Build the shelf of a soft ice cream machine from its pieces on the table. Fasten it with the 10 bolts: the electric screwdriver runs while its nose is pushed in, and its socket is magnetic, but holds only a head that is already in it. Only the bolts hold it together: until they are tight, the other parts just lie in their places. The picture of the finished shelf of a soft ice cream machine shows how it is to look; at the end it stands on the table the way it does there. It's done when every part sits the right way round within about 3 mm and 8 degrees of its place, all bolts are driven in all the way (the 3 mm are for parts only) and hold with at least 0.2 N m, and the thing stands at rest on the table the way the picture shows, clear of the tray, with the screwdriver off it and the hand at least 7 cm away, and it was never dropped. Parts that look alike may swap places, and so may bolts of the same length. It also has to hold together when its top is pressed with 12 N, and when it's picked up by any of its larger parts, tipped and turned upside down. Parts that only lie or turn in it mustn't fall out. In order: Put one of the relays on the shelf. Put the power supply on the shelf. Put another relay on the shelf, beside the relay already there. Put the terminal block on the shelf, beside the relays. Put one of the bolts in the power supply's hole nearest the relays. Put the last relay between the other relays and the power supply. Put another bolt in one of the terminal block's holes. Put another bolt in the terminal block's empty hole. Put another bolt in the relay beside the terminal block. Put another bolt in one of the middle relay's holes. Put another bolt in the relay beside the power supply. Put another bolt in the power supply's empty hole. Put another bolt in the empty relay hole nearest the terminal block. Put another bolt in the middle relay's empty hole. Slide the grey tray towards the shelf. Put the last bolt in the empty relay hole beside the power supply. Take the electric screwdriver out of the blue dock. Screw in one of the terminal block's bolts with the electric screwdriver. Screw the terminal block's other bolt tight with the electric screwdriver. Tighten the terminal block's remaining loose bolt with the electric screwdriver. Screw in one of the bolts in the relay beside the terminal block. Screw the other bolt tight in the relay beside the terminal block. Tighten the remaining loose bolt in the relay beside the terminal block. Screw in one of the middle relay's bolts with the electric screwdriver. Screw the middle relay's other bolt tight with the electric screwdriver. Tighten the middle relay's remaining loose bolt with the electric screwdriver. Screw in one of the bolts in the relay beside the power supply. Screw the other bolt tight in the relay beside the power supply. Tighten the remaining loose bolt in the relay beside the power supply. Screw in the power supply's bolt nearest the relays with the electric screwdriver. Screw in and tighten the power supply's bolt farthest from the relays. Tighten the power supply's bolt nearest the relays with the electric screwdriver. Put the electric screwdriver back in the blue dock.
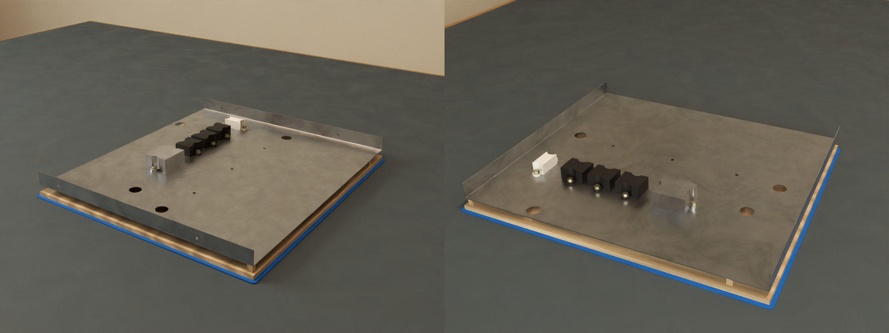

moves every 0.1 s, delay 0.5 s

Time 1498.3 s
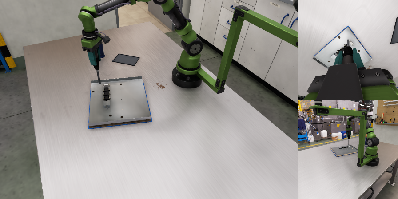C542 R442646480500600500533500594030e516570491

R500499500
hold
hold
hold
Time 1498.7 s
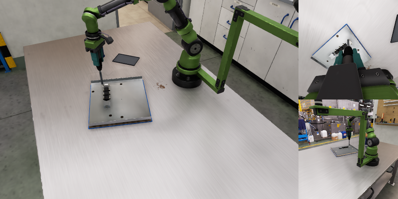C542 R445648481500600500533500594030e519568492

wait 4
R500502500
R500505500
R500504499
R501501499
R502500499
R503500500
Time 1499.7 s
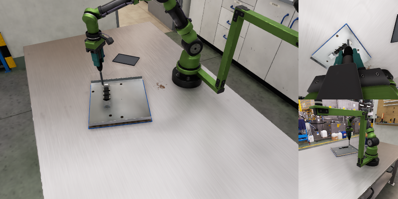C542 R445648481500600500533500594030e519568492

hold
R502500502
R501500503
R500500502
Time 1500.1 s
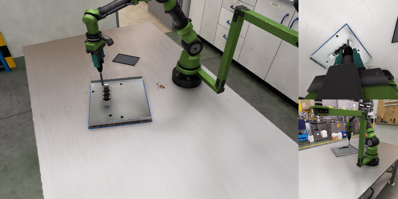C542 R445650481500600500533500594030e518569492

R498500502
R498500501
R499500500
R500500499
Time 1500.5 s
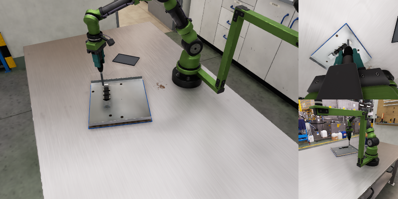C542 R446650481500600500533500594030e519568492

R500501499
R500503500
R500506500
R500509500
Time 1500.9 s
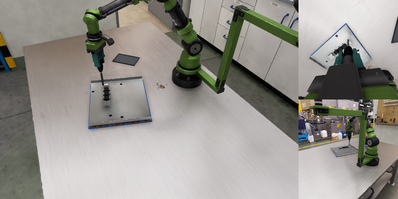C542 R446650481500600499533501594030e519568492

R500508500
hold
hold
hold
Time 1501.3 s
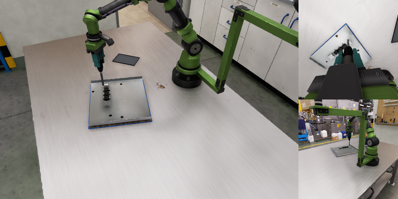C542 R446650481500600500533500594030e519568492

hold
hold
hold
hold
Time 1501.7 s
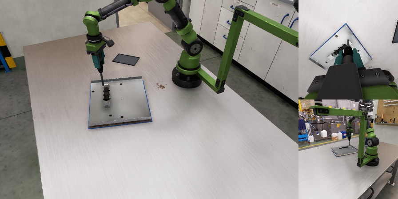C542 R446651481501600500533500594030e518569492

hold
hold
hold
R500504500
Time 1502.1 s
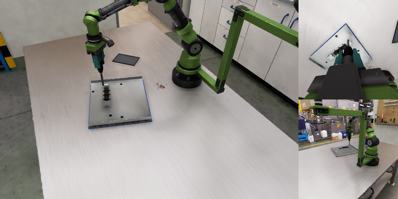C542 R446651481501600500533500594030e518569492

hold
hold
hold
R500501500
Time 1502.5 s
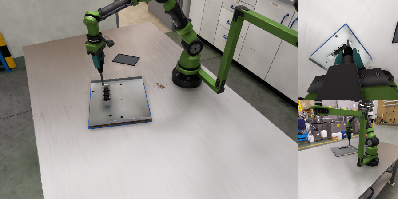C542 R446651481501600500533500594030e518569492

R500497500
R502492500
R504487500
R511486502
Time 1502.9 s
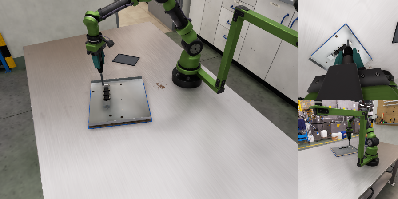C542 R446651481501600500533500594030e518569492

R519493503
R520500503
R512504502
R505504501
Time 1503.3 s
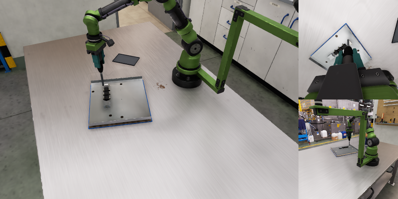C542 R446651481500600500533500594030e519568492

hold
hold
hold
R500500500
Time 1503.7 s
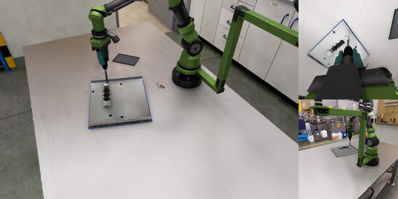C542 R452647482500600500533500594030e525565493

hold
hold
hold
hold
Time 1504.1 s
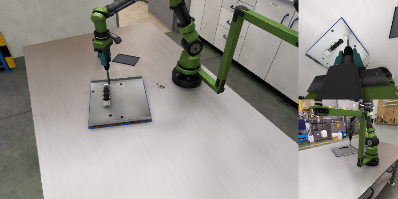C542 R454648482500600500533500594030e526564493

hold
R500502500
R500504500
R500504500
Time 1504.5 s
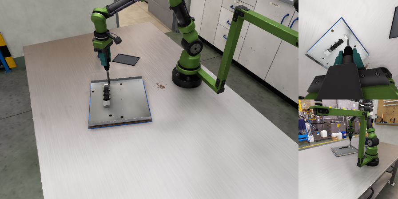C542 R454649482500600500533500594030e526564493

R499501501
hold
R498500501
R498500500
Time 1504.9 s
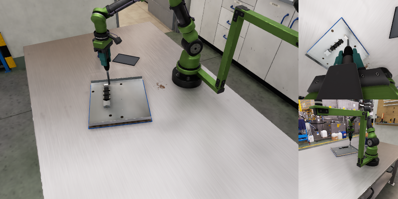C542 R454649482500600500533500594030e526564493

R498501498
R500501498
R501500498
R502500499
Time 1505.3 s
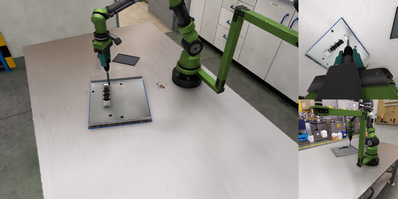C542 R453650482500600499533501594030e525565493

hold
R501499501
R500499501
R500501501
